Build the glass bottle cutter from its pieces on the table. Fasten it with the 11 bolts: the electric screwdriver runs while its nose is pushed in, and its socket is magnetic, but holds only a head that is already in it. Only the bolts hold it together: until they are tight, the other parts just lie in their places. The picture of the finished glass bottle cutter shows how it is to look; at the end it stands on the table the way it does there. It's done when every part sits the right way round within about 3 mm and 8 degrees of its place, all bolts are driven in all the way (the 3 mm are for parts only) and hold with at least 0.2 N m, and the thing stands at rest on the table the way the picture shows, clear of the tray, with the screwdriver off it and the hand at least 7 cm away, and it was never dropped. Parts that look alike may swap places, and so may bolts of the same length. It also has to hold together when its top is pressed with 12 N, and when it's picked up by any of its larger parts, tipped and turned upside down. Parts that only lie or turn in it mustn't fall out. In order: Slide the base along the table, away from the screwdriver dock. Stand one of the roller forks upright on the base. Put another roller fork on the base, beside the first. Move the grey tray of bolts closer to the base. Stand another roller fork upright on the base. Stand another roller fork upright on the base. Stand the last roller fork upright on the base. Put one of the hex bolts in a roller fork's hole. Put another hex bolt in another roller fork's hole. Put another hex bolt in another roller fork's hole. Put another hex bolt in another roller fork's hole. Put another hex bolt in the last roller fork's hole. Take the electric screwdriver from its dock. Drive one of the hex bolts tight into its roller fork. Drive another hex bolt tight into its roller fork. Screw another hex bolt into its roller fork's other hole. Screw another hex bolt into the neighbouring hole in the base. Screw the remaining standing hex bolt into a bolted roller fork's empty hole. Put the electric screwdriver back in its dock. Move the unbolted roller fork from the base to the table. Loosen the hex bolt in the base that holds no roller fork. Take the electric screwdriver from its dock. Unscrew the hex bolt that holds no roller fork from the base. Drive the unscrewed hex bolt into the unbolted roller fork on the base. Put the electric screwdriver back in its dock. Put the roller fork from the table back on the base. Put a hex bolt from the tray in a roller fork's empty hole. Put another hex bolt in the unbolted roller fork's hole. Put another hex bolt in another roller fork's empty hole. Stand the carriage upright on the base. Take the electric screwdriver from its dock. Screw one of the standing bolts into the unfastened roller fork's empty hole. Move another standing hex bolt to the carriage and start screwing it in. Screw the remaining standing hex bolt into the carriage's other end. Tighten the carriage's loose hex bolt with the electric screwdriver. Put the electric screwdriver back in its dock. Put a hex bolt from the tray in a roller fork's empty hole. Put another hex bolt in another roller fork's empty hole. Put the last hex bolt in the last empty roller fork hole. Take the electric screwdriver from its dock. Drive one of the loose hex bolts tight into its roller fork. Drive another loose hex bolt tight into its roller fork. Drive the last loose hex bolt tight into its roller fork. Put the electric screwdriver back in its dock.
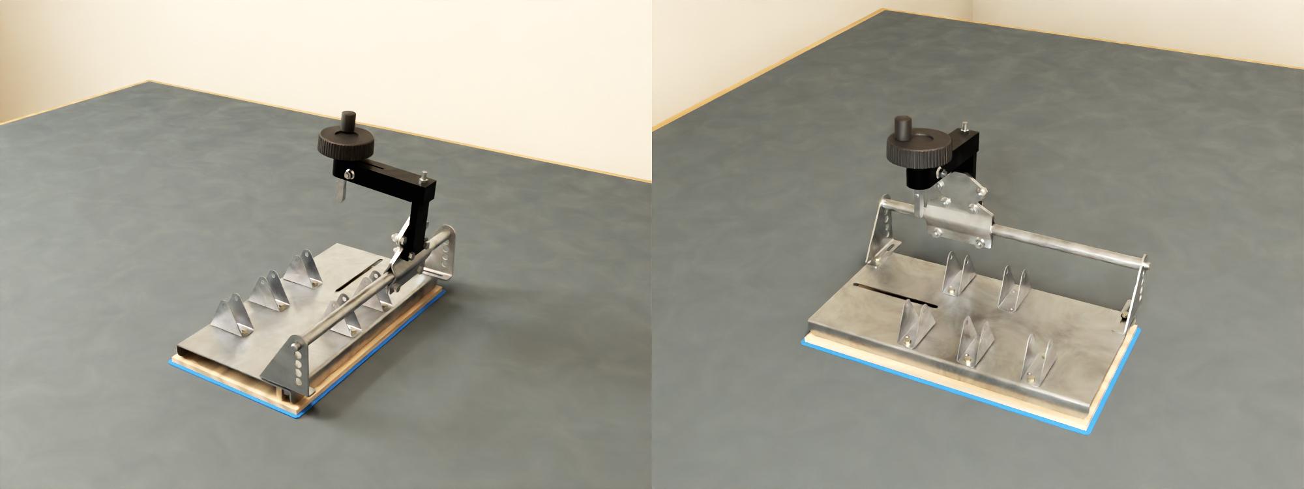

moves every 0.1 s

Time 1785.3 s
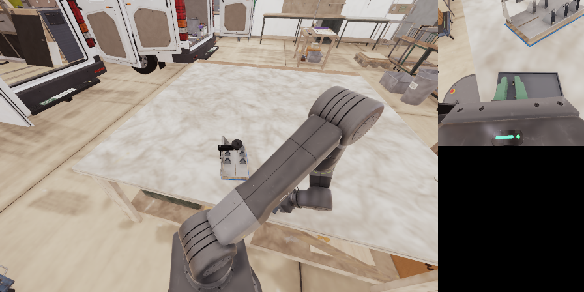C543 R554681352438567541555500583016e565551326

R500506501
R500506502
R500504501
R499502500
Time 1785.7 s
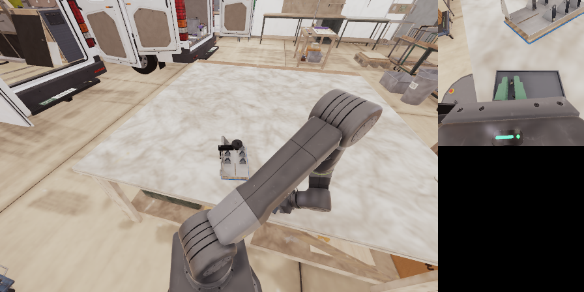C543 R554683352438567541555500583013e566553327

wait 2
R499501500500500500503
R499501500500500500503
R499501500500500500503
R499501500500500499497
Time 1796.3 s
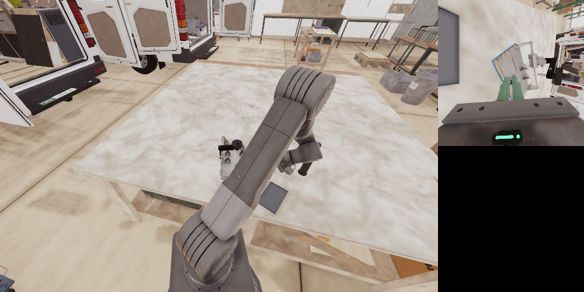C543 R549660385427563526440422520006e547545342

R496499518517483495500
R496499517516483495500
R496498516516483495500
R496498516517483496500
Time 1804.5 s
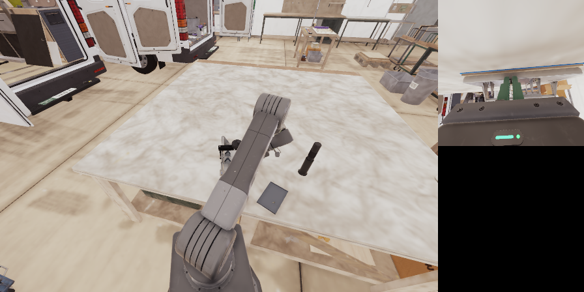C543 R539680420421562504495500400006e542574370

hold
hold
hold
hold
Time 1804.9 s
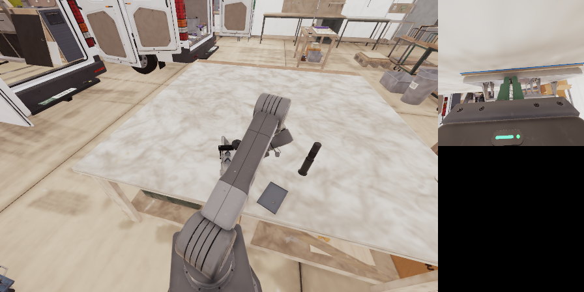C543 R539680420421562504495500400006e542574370

hold
R499498499
R499497498
hold
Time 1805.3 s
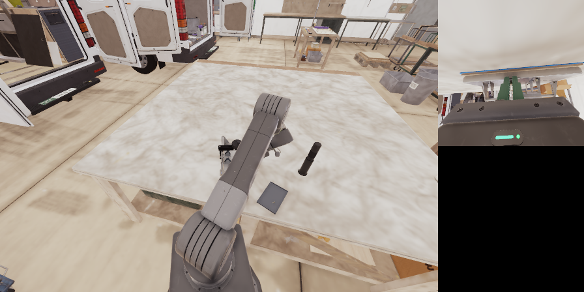C543 R539680420421561504495500400006e542574370

R499499500
R499500501
hold
R499500497
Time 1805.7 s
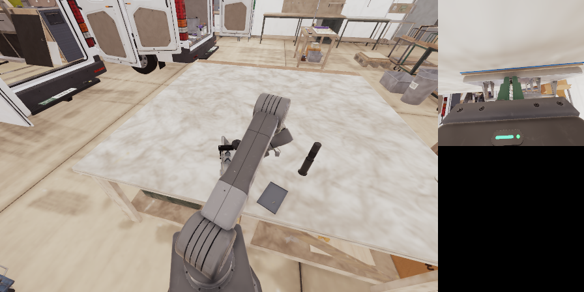C543 R539680420421562504495500400006e542574370

R499499497
hold
R500499501
R500499502
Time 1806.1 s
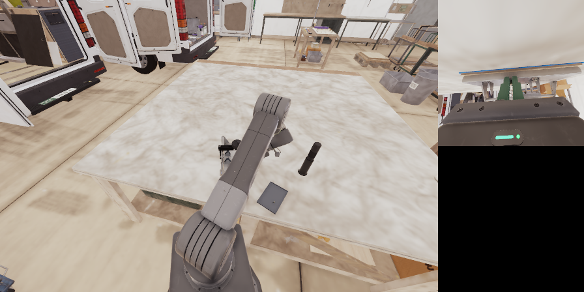C543 R539680420421561504495500400006e542574370

hold
hold
hold
R499500497
hold
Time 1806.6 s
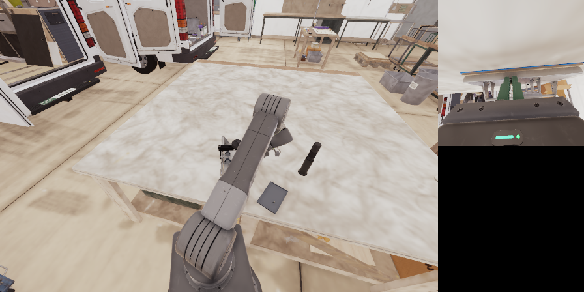C543 R539680420421562504495500400006e542574370

R500499498
R500499499
R500500501
hold
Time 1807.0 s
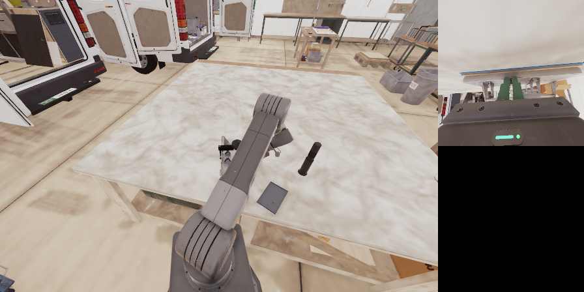C543 R539680420421561504495500400006e542574370

hold
R500500499
R500499497
hold
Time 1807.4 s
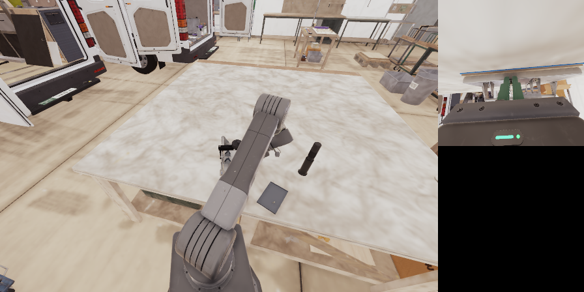C543 R539680420421561504495500400006e542574370

R500500498
hold
R499500499
hold
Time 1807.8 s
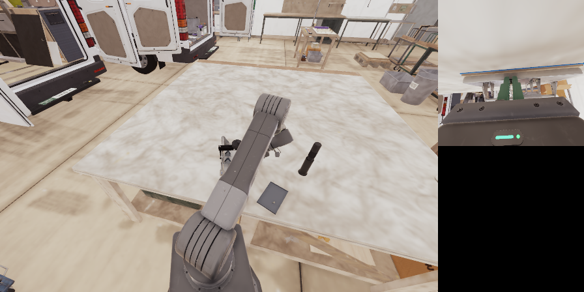C543 R539680420421561504495500400006e542574370

hold
hold
hold
hold
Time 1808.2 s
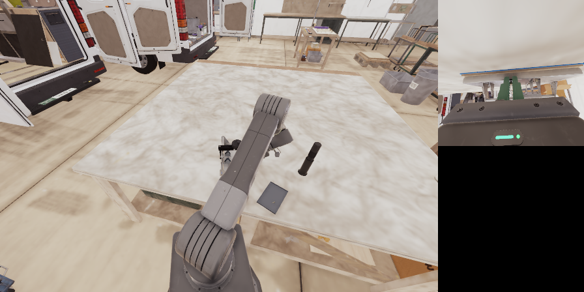C543 R539680420421561504495500400006e542574370

hold
hold
hold
hold
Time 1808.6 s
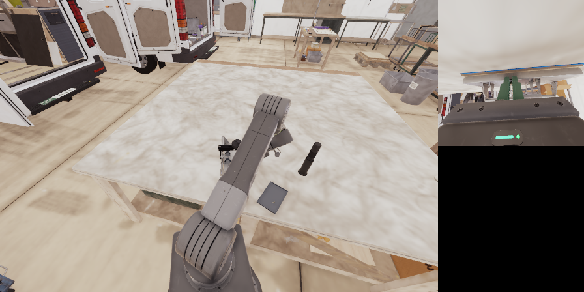C543 R539680420421561504495500400006e542574370

hold
hold
hold
hold
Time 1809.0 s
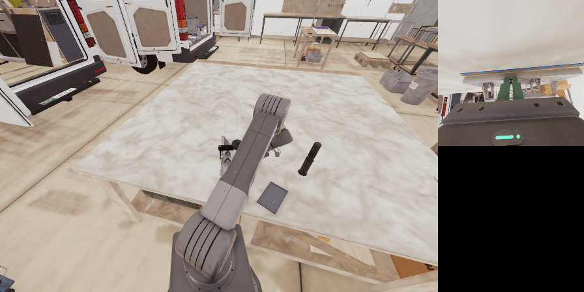C543 R539680420421561504495500400006e542574370

R500499499500500500504
hold
hold
R500498499
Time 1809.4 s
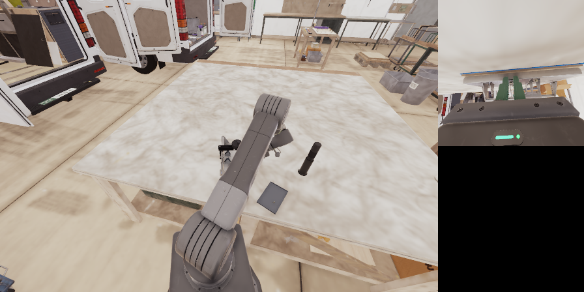C543 R539680420421561504495500400010e542575370

R502494499
R505490499
R505489499
R504490499
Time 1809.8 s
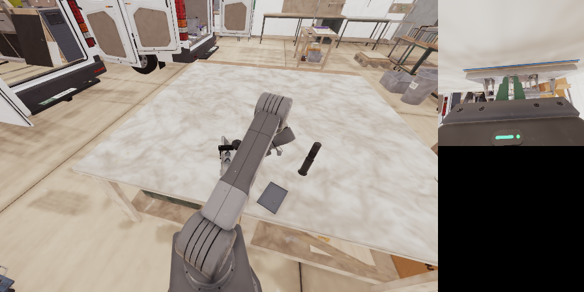C543 R541677419421561504495500400010e543573369

R503493499
hold
hold
R499499499
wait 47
R499498499
R500496498500502499500
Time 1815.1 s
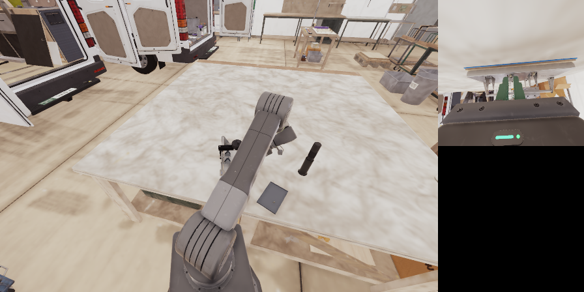C543 R542675419421561504495500400010e543572368

R501494496500505497506
R503492492499509494500
R505492489499514491500
R506494486498519489500
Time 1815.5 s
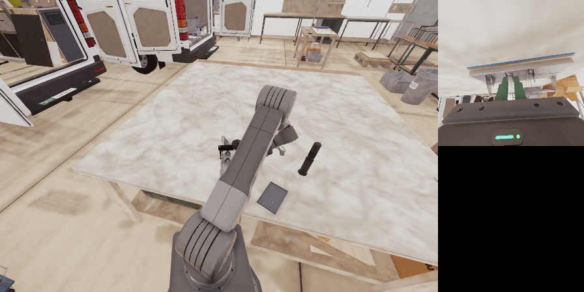C543 R543673417427567513482500402016e542563363

R508496484496523487500
R509497482494524486500
R510497480494524487500
R510497481493524487500
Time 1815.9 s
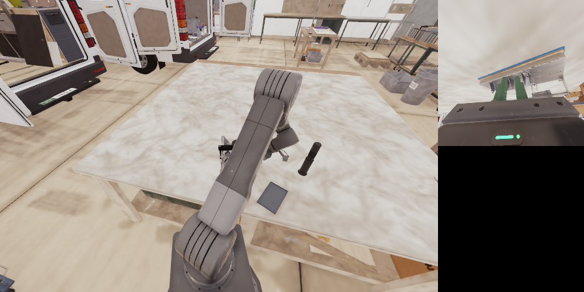C543 R547672410449581530449500414016e537548354

R510496480491524488500
R508496479490523489500
R509497478489524490500
R509498478488524490500
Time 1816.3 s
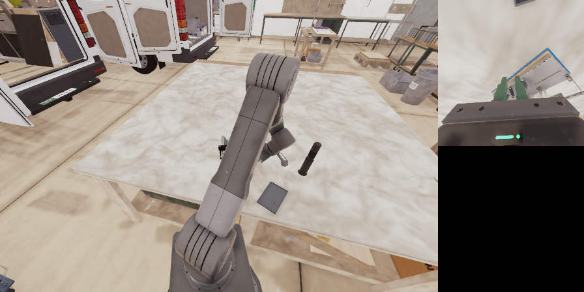C543 R551671401474591531422499437016e529538348

R509499477487524491500
R508501476486525493500
R508502476486525494500
R508502475485525495500
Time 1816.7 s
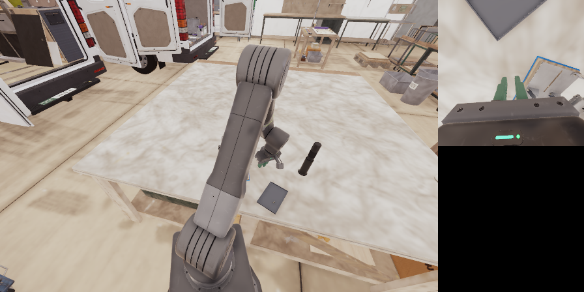C543 R555671392493598519405499469016e523535346

R508502474485525496500
R507501473485525498500
R506500473484525500500
R506499475484525501500
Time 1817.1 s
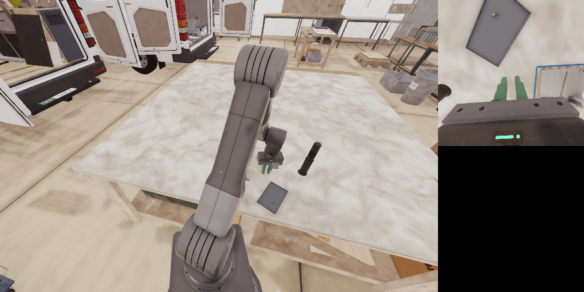C543 R558672382499600500400499501016e523535347

R505500476485525502500
R504500475485525504500
R503500475486525505500
R502501476486525506500
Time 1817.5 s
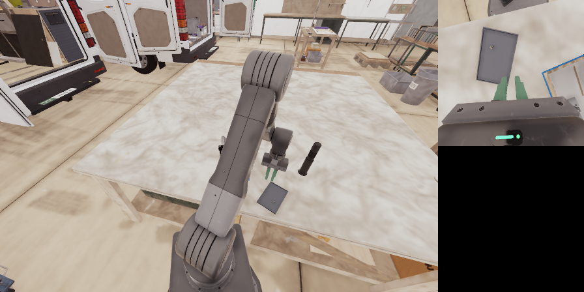C543 R561672370489597478409499542016e528539349

R501502477487525508500
R501503477488524509500
R502503478489524510500
R502504479490524511500
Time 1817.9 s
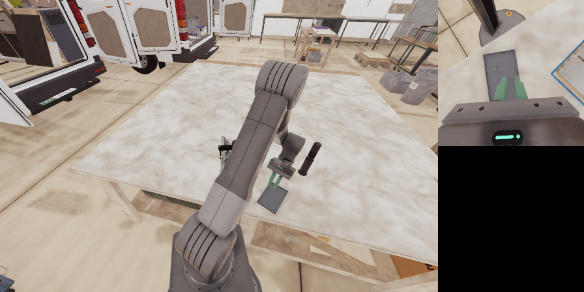C543 R561673361467589469431500572016e538544349

R502504479491524512500
R501503480492524512500
R501503481493524512500
R500504482495523513500
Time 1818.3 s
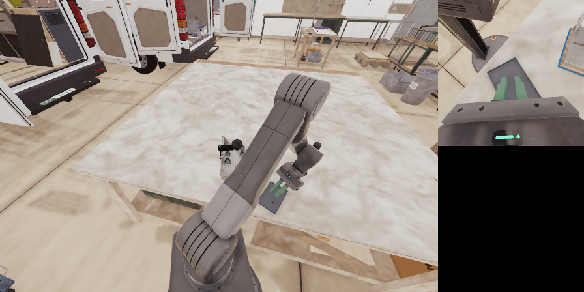C543 R562675354445579474457500590016e551551345

R501505484496520512500
R500508488497516509500
R500509493499510505500
R500508496500505502500
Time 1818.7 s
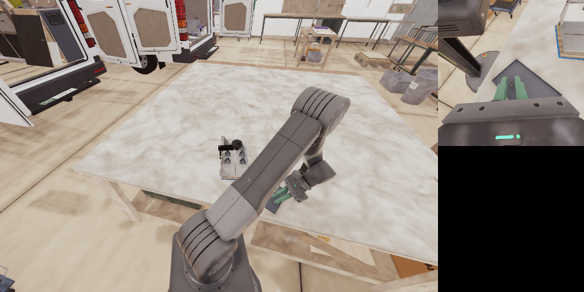C543 R562678348427568488484500599016e561557340

R499505498
hold
R499500500
R500500500500500500500
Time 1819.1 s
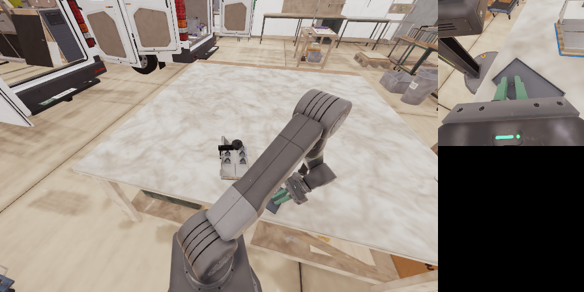C543 R562680347427567489485500599016e562558340

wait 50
R499499499500500500497
R499501500
R499504500
R499506501
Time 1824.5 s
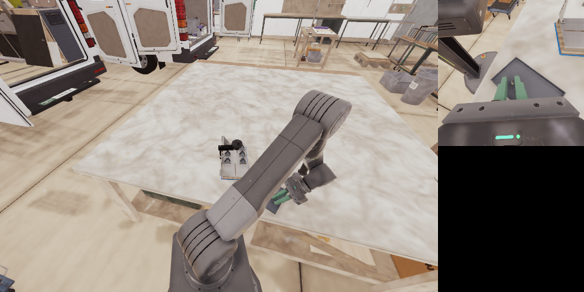C543 R563680347427567489485500599015e563559341

R499507501
R498506500
R498504500
hold
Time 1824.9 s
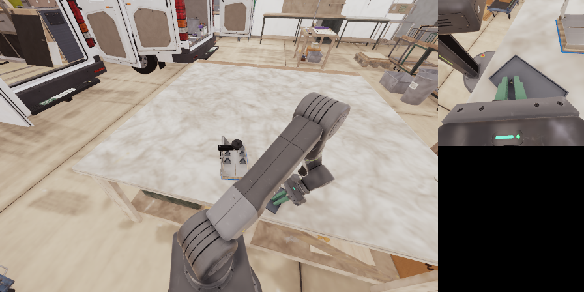C543 R562683348427567489485500599013e563561342

R499500500500500500503
hold
hold
hold
R499501499500500500497
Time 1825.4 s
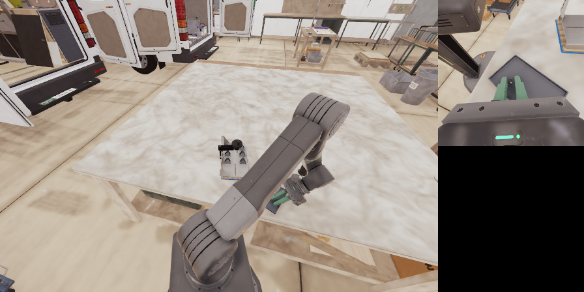C543 R562683348426567489485500599016e563561342

hold
hold
R499501500
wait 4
R499501500500500499503
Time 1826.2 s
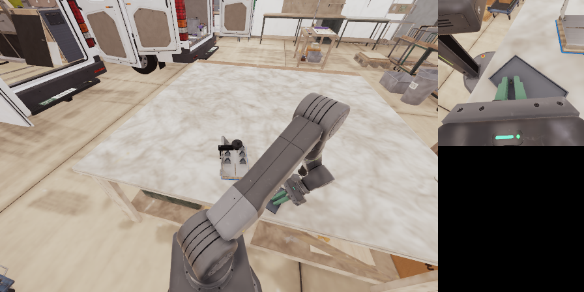C543 R562683348426566489485500599013e564562342

R499501500500500499503
R499501500500500499503
R499501499500500500496
R499501499500500500497
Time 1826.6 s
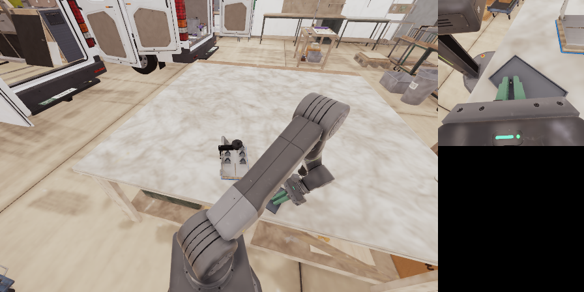C543 R562683348426566489485500599011e564561342

hold
hold
R499501500500500499497
hold
R499501500500500499497
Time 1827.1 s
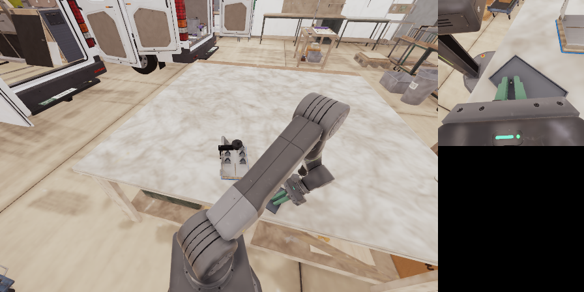C543 R562683348426567489485500599012e563561342

R499501499500500500497
R499501499500500500497
R499501500500500500497
R499501500500500499497
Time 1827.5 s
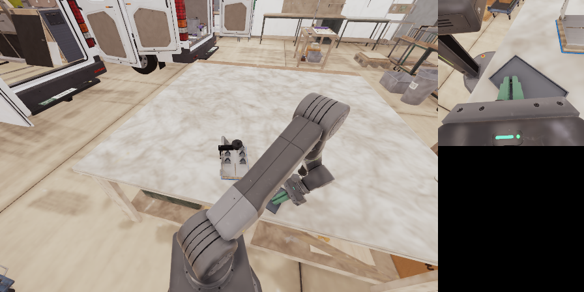C543 R562683348426567489485500599006e564562342

hold
hold
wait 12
R499500500
R499498500
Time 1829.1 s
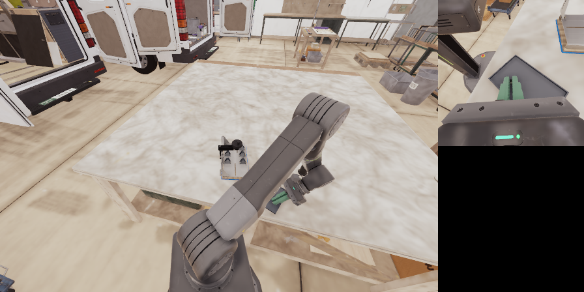C543 R562683348426567489485500599006e563561342

R498494501
R498489503501496498500
R498485505502492495500
R499486511502487492500
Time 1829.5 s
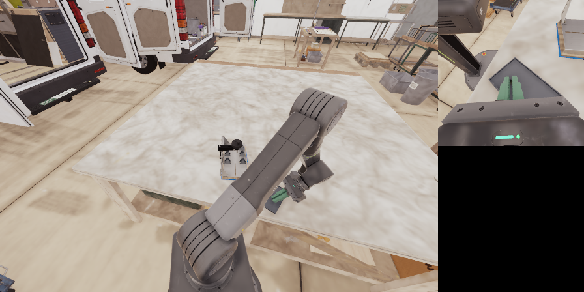C543 R562679349430569485479500598006e559557342

R499489516503482489500
R498492520505477487500
R497493520506475487500
R498493521508475487500
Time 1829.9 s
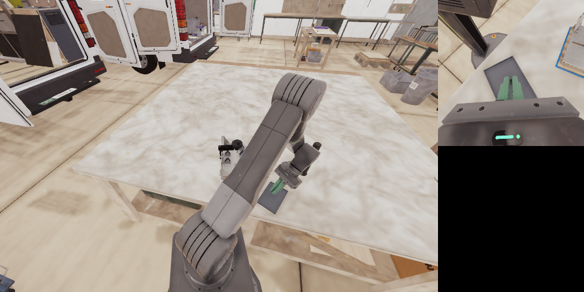C543 R561676357450581471450500587006e546550348

R499493523509475488500
R499492524510475489500
R499491525511475490500
R498492525512475490500
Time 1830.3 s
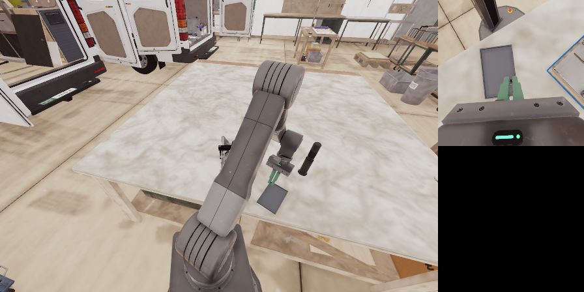C543 R562672368475592470422499562006e534543351

R498494525513475491500
R497496526514475493500
R496497528515475495500
R496497529515475496500
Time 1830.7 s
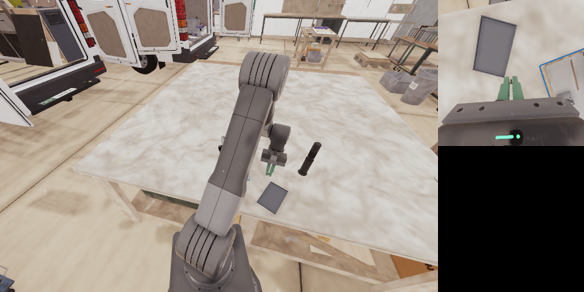C543 R561671379494599484404499529006e525538350

R496497528515475497500
R495497529516475498500
R495497530516475500500
R495496529515475502500
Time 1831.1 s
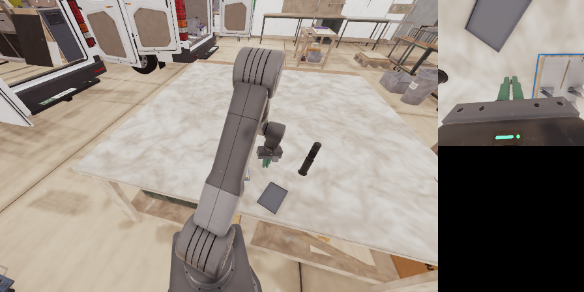C543 R559670392499600505400500492006e522536349

R494495528515475503500
R493496527515475504500
R492496528515475505500
R490497528514475507500
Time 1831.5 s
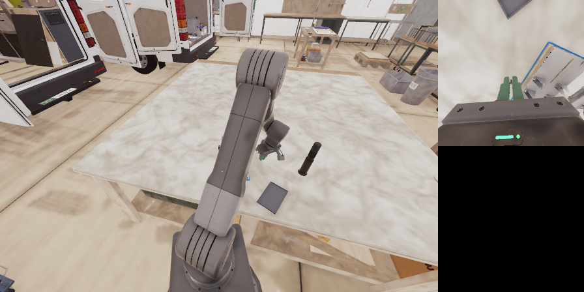C543 R557669403490597522408500460006e524538350

R490497527513475508500
R490498526512475510500
R490498525511475511500
R490500524510475511500
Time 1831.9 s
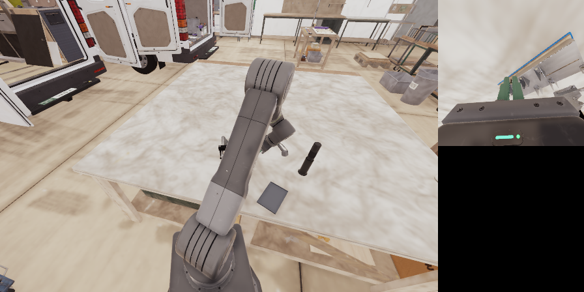C543 R553668417465588532432500427006e531544354

R490501523509476512500
R489502522508476513500
R489502521507476513500
R489502520506476514500
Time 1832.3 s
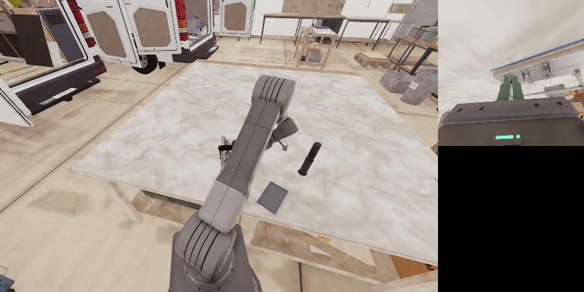C543 R549669425443578526458500409006e538558362

R489501519504477514500
R491502515503481512500
R492504512502485509500
R494505507501490506500
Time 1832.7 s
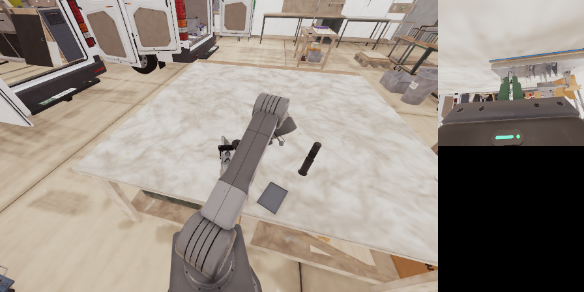C543 R545670433424565509488500401006e541576371

R495504503
R497502500501499501500
R498500499
hold
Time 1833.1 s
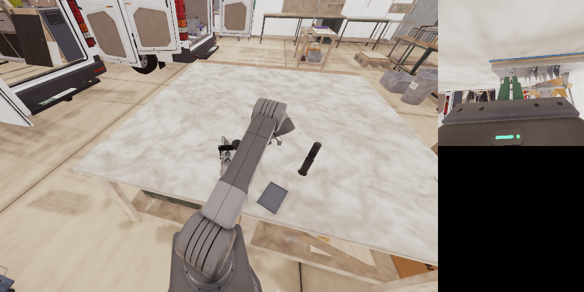C543 R544672434421562504495500400006e542580373

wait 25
R499499499
R497502498
R495506498
R493510498
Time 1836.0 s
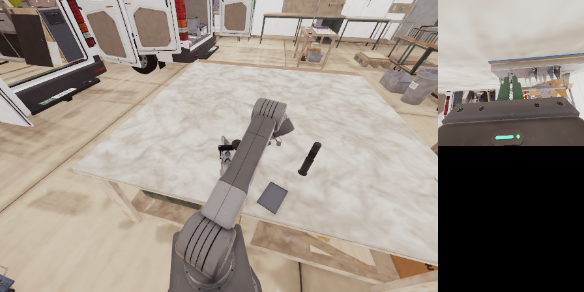C543 R543673434421562505495501400006e541580373

R493512498
R493510498
R494508498
R496505499
